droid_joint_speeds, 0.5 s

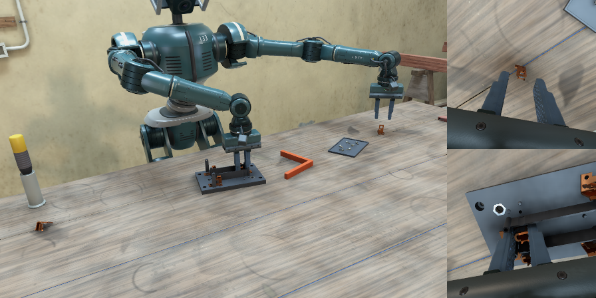R joints 89 6 -110 74 -85 70 79, 486 14 30, 0 0 -100, -19 -98 0, 18. L joints 71 67 -71 45 -97 86 -69, 458 638 79, 1 0 -100, -73 -68 -1, 34. Torso joints 333. Base. Camera 1364 -434 529, -84 37 -40, 43 90 -6

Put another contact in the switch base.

[0.00, 0.00, 0.00, 0.00, 0.00, 0.00, 0.00, 0.70, -0.07, -0.02, 0.00, -0.02, 0.03, -0.07, 0.00, 0.74, 0.000, 0.000, 0.000, 0.000]
